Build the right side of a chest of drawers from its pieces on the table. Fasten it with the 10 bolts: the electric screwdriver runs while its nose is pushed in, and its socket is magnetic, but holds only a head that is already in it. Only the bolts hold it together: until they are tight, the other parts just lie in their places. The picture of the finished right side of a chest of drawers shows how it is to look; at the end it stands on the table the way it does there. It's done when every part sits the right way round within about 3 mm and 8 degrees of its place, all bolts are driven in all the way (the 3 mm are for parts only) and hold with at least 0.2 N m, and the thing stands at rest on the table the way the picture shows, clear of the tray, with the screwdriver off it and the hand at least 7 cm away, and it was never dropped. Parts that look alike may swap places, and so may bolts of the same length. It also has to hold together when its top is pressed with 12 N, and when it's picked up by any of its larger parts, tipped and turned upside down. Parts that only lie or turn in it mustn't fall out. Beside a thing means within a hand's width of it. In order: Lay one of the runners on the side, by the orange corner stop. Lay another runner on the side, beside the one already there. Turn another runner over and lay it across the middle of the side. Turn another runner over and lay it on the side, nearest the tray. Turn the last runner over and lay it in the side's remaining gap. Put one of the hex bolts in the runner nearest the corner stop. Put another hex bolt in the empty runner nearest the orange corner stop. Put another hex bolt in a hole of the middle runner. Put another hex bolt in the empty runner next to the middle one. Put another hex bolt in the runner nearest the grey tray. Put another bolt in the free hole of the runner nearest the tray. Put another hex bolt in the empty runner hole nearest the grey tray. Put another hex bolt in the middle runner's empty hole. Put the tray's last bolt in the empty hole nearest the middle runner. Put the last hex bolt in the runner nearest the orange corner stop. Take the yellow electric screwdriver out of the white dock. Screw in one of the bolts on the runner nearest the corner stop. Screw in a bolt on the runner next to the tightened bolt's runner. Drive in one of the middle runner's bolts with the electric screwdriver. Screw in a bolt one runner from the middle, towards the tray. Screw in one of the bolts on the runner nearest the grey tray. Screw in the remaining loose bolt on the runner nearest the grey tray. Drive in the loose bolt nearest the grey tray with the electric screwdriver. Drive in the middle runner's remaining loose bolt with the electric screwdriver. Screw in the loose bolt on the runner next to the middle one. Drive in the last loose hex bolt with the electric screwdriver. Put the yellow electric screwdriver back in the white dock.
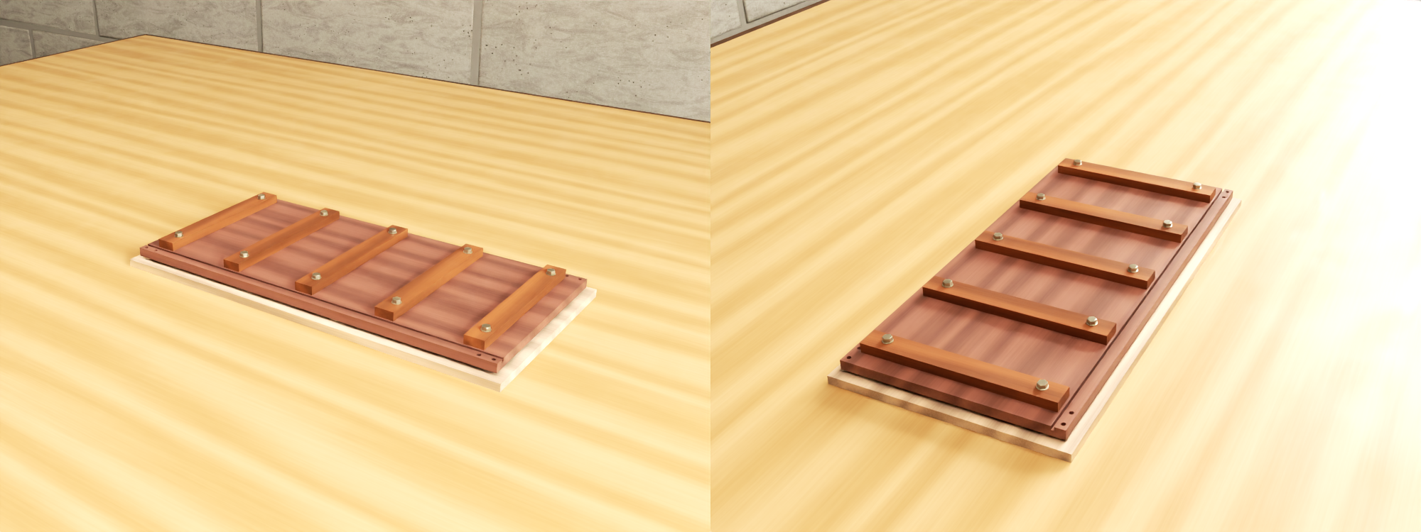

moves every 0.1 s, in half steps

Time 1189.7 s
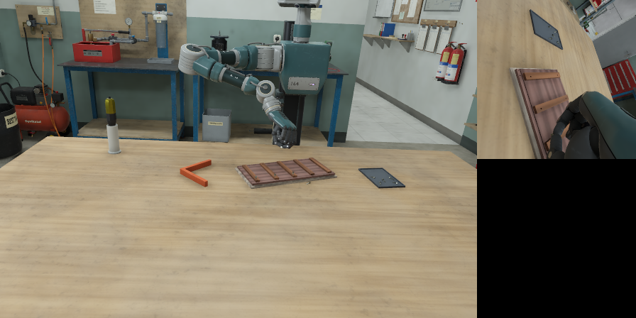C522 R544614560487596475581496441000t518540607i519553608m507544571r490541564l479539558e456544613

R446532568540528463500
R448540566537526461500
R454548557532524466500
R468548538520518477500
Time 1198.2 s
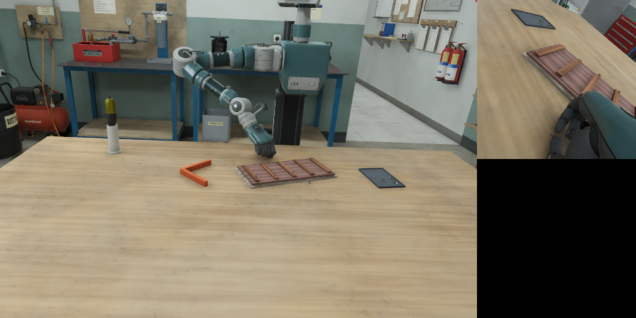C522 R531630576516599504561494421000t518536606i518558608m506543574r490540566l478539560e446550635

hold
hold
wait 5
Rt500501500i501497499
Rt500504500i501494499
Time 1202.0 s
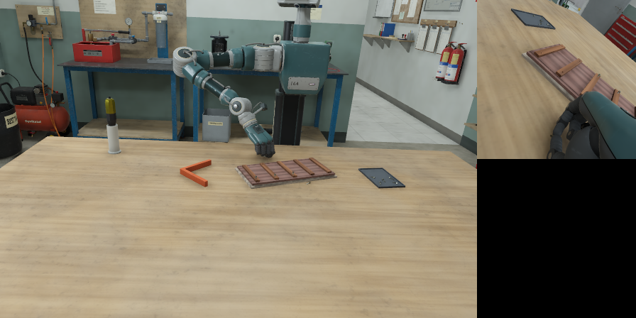C522 R531630576516599504561494421000t518539606i519552608m506543569r490541561l479540555e446550635

hold
hold
Rt500502499
hold
Ri501498498
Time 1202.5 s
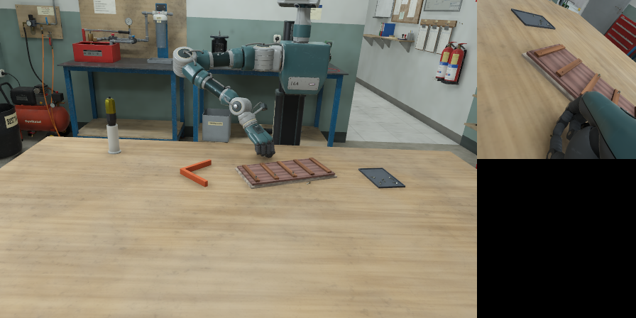C522 R531630576516599504561494421000t518539606i519552608m506543569r490541561l479540555e446550635

hold
hold
hold
hold
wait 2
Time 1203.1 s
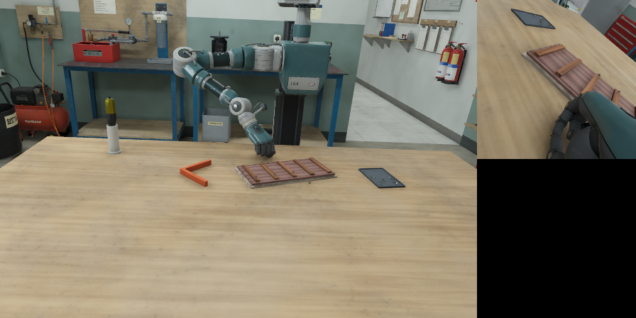C522 R531630576516599504561494421000t518539606i520552608m506543569r490541561l479540555e446550635

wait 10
Rt500502500
hold
hold
hold
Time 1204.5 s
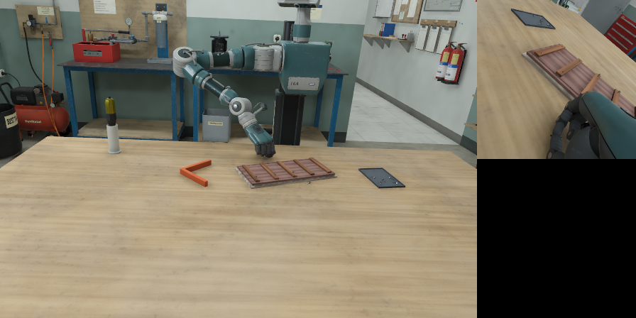C522 R531630576516599504561494421000t518539606i520552608m506543569r490541561l479540555e446550635

hold
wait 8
R502498502i500498499
R504492500t500501500m500500501
R510472493496498506500r500500501l500499501
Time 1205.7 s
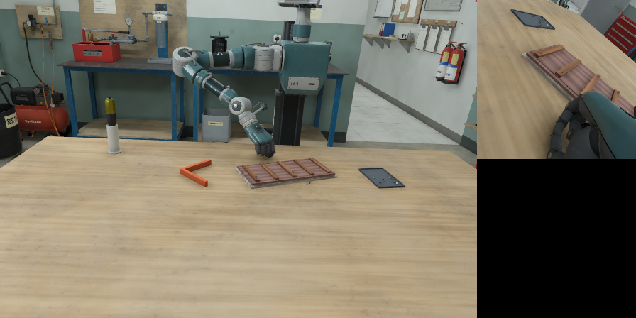C522 R531629576516599504561494421000t518539607i519552608m506543569r490541561l479540555e446550635

R517452483491492513500
R534440466482484523500i500499499m500500501r500500502
R547442449472476534500
R558450438465472540500m500500502l500500501
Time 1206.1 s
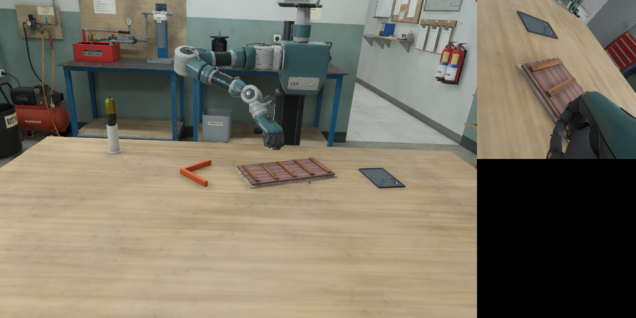C522 R537618567498600490571495430000t518540607i519553608m506543570r490541563l479540556e449548627

R560460436461470541500
R562470436458470537500e554488406
R562478436456470535500
R560488438454472533500
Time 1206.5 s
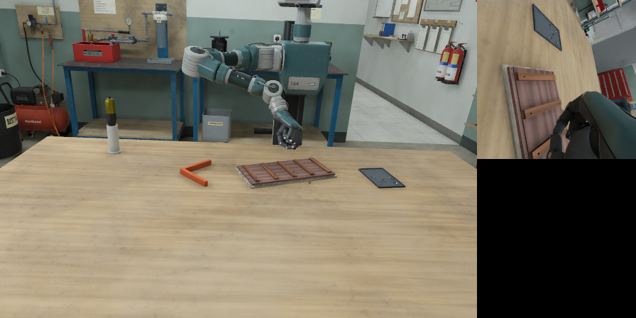C522 R549612552478589460585497448000t518540607i519553608m506543571r490541563l478540557e460546607

R558494440452472531500
R558500440450470527500
R556508440450470525500r500500501e549530455
R552522440449472521500
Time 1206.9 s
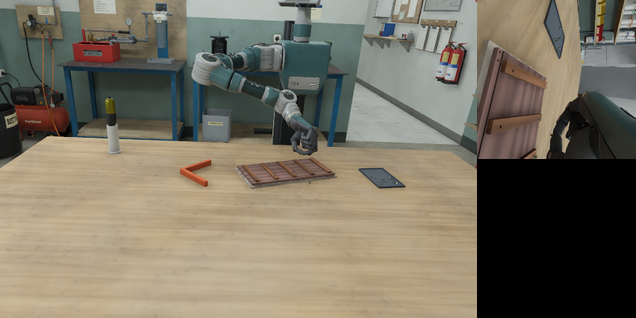C522 R558612540474569432593499464000t518540607i519553608m506543571r490541563l478540557e471550595

R546532445451474517500
R532544464465480512500
R517542481478488505500e516542495
R506528494
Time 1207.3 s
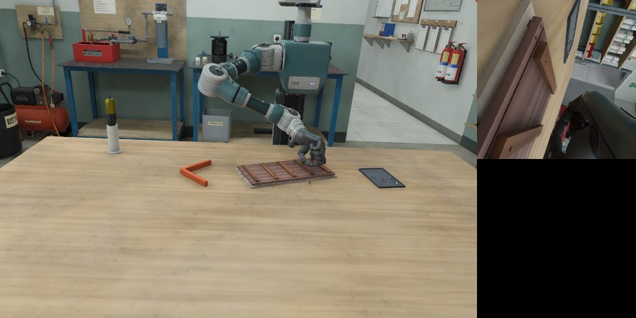C522 R566619531480546414597500477000t518540607i519553608m506543571r490541564l478540557e478560592

R502510498496498500500
hold
hold
hold
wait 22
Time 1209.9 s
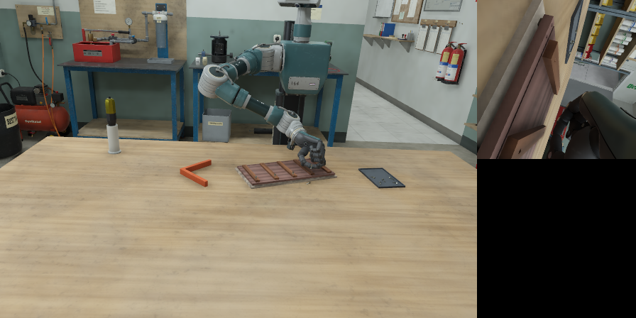C522 R566619531480546413597500478000t518540607i519553608m506543571r490541564l478540557e478561591

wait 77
R502498502
R502494500
R496482506504502498500
R489466515512506497500
R476460532526514492500
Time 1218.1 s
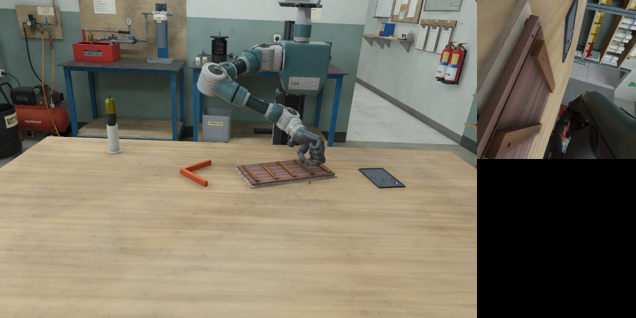C522 R564616532479549415597500476000t518540607i519553608m506543571r490541564l478540557e477558592

R463462549539520487500
R454472563549524481500
R450482567551526479500
R448492566550528475500e451462547
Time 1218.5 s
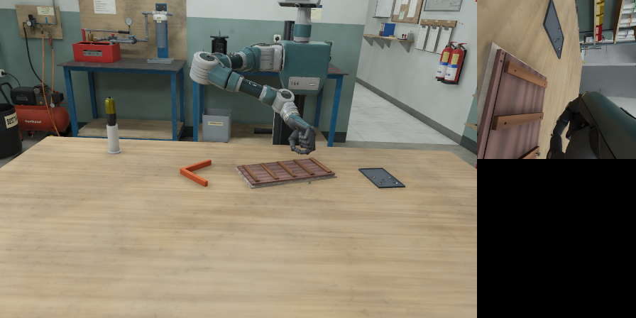C522 R557612542476571434593498464000t518540607i519553608m506543571r490541564l478540557e468549598

R448500564550528473500
R448506564548528471500
R448512566546528469500
R448518566544528465500
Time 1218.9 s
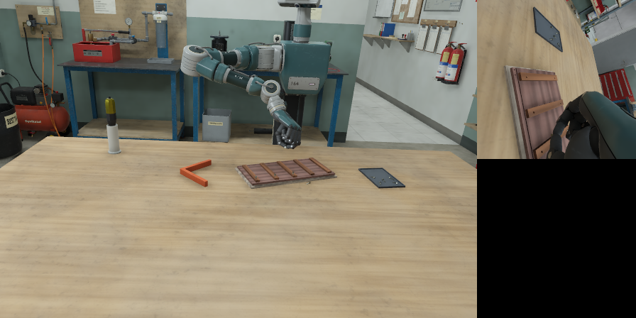C522 R545613557484594470582496444000t518540607i519553608m506543571r490541564l478540557e458545611

R448524564542528463500
R446536562540528463500
R448548560536526464500
R457554547528522470500
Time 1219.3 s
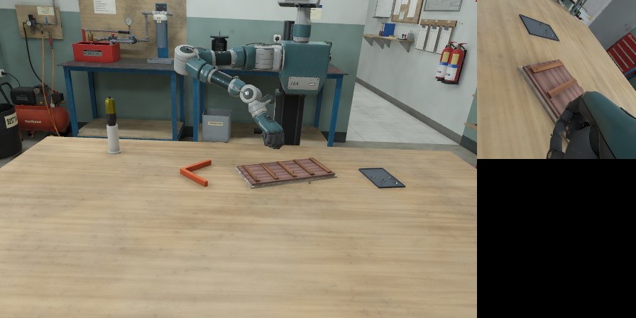C522 R535620571506600498569494428000t518540607i519553608m506543571r490541564l478540557e448548629

R474552530517514481500
R491536515509506491500
R498518506
hold
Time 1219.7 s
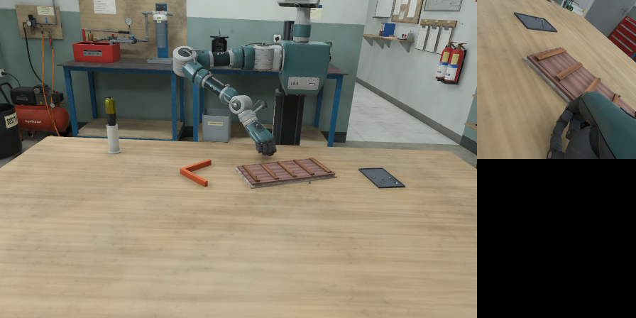C522 R532628575515599506563495423000t518540607i519553608m506543571r490541564l478540557e447549634

hold
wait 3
Ri500499500
R504500502
R504504502
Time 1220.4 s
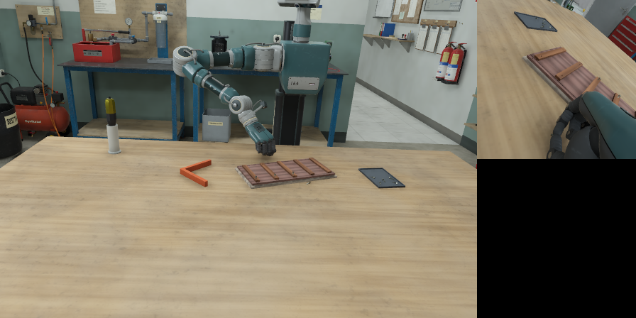C522 R531628575515599506563495423000t518540607i519552608m506543571r490541564l478540557e447549634

R502508502t500501499
R500508502
R502508504
R502508504
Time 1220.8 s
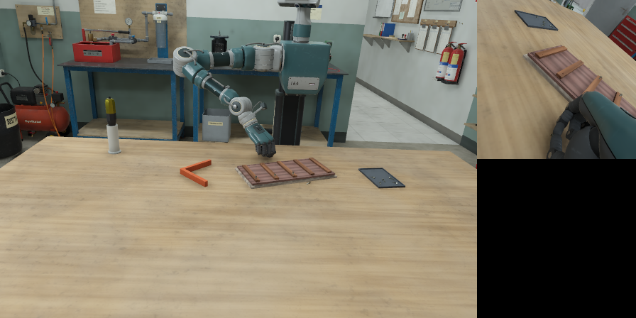C522 R531630575515599506563495423000t518540606i519553608m506543571r490541564l478540557e447550634

R502508502
R502500502
hold
hold
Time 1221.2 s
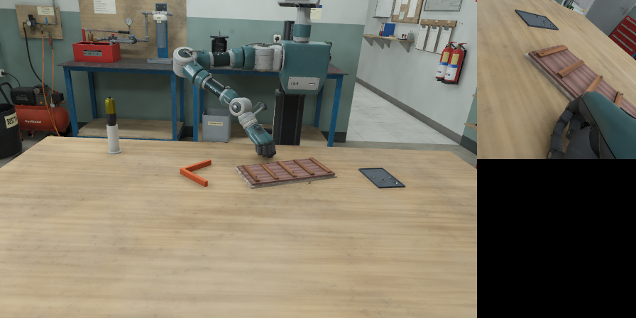C522 R531630575515599506563495423000t518540606i519552608m506543571r490541564l478540557e447550634

hold
hold
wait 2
Rt500501500
Rt500499500i500501500
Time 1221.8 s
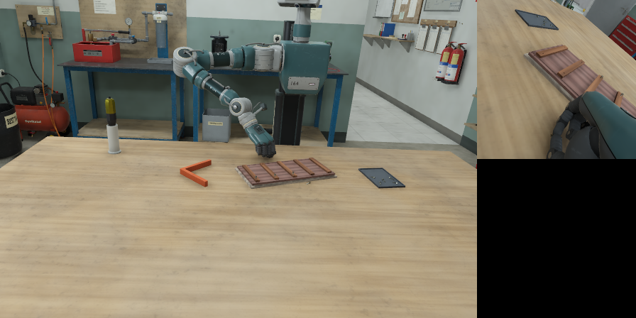C522 R531630575515599506564495423000t518540606i519552608m506543571r490541564l478540557e447550634

hold
Rt500498500i500502500
Rt500496500i499505500
Rt500498500m500500502r500500501l500500501
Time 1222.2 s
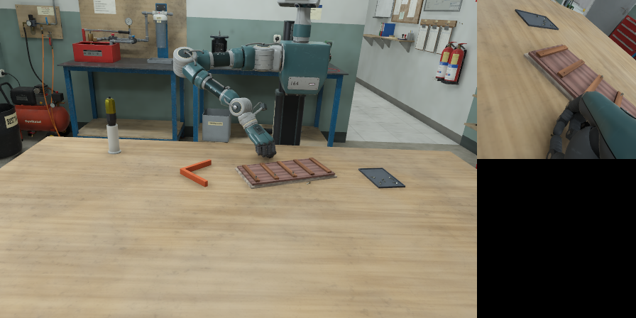C522 R531630575515599506564495423000t518538606i519555608m506543571r490541564l478540557e447550634

hold
Rm500500502r500500502l500500502
Rr500499501
Rt500499500
hold
Rm500500501
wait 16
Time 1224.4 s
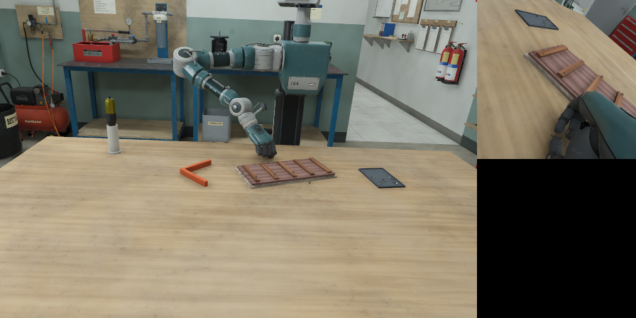C522 R531630575515599506564495423000t518536606i518558608m506543574r490540566l478540559e447550634

R500496500
R496488498498500498500
R492478497
R490476497
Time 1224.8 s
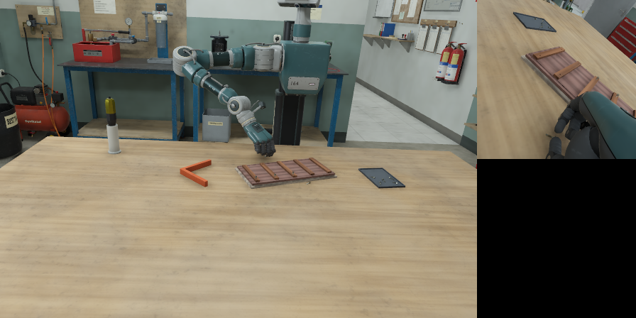C522 R530628575516599505563494423000t518536606i518558608m506543574r490540566l478540559e446550635

R490482497
R494490498
R498496500
hold
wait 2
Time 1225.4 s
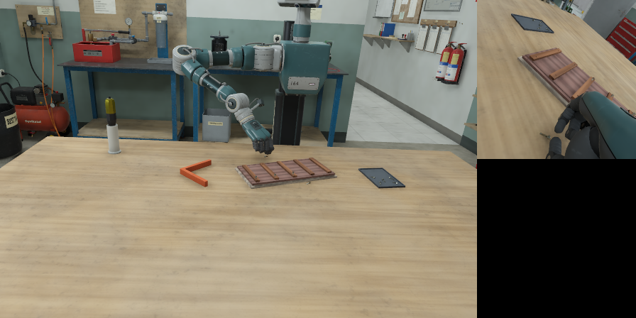C522 R528626574516599505564494423000t518536606i518558608m506543574r490540566l478540559e446549637

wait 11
R504500504500502500500
R508504505
R510506505500502500500
R510506505500504500500
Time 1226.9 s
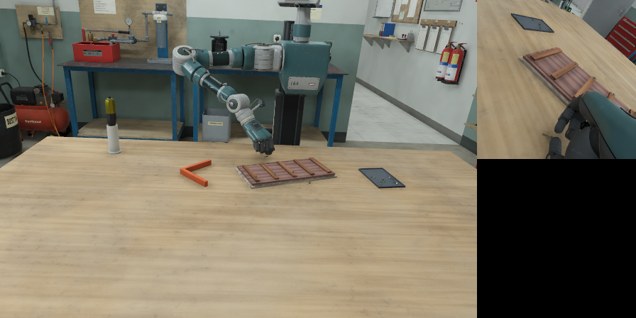C522 R529627574516599505563494422000t518536606i518558608m506543574r490540566l478540559e446549637

R510506505
R510506505
R508508503498502502500
R504510504
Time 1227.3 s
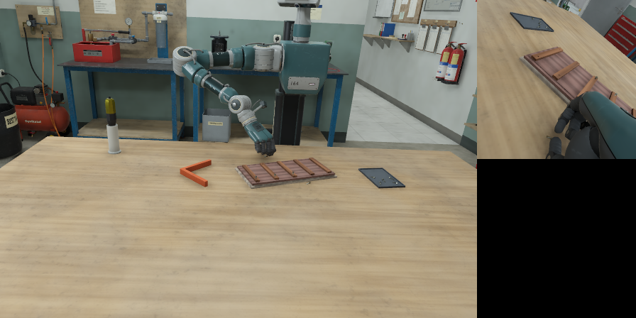C522 R531628575516599505561494421000t518536606i518558608m506543574r490540566l478540559e446550636

R502512504
R502510502
R502508502
R502506502
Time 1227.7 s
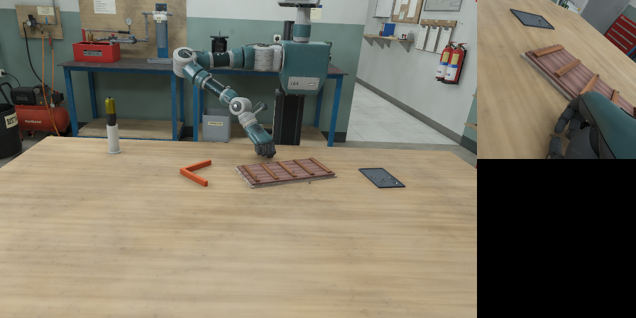C522 R531630575516599504561494421000t518536606i518558608m506543574r490540566l478540559e446551635

R502506502
R502500502
Rt500500501
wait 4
Ri500499500
Rt500504500i501495500
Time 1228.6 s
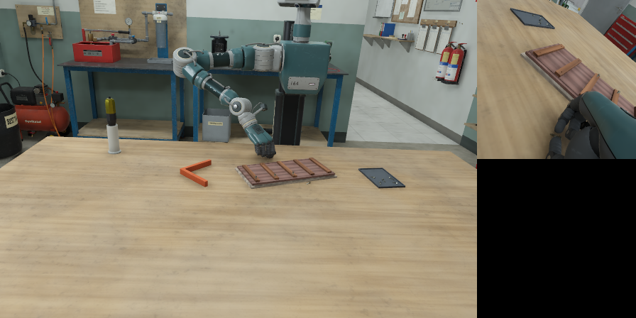C522 R531630575516599504561494421000t518536606i518558608m506543574r490540566l478540559e446551635

R502500500
Ri501495499
Rt500503500i500496499
Rt500498500i500499499
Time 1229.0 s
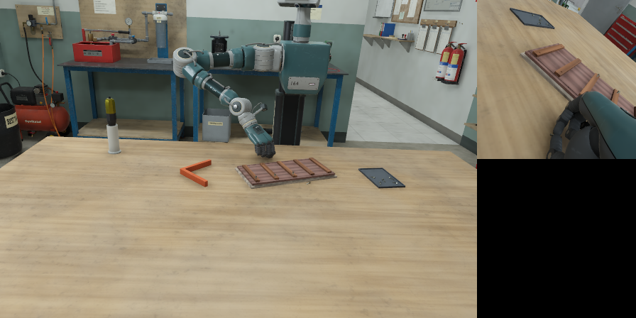C522 R531630575516599504561494421000t518539606i519553608m506543574r490540566l478540559e446551635

Rt500500499i500498499m500500498r500500499l501500499
Rm500500497r500500497l501500498
Rt500502499i500498499m500500497
Rm500500497r500500497l500500498
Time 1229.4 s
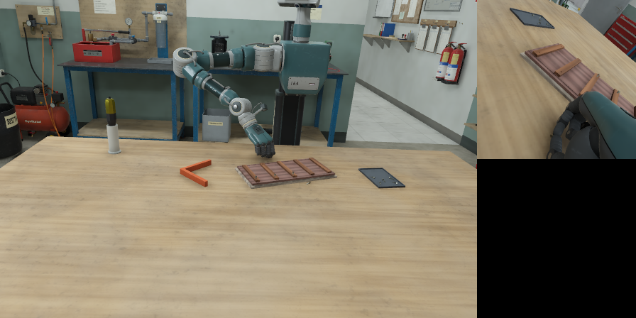C522 R531630575516599504561494421000t518539606i519552607m506543572r490540563l479540558e446551635

Rm500500497r500501498l500500498
Rr500501498
hold
hold
Rm500501499l500501499
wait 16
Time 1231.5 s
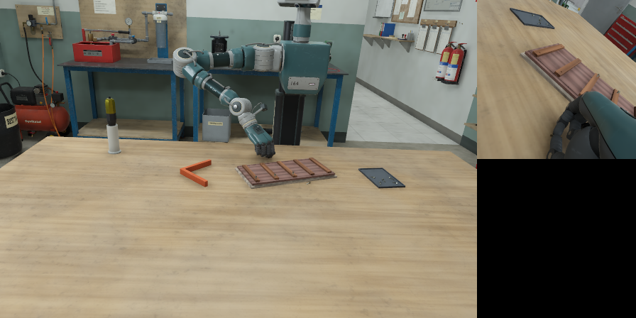C522 R531630575516599504561494421000t518539606i519552607m506544568r490541561l479541555e446551635

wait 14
Ri500498499
hold
hold
hold
hold
hold
hold
hold
hold
hold
Rt500501500
hold
hold
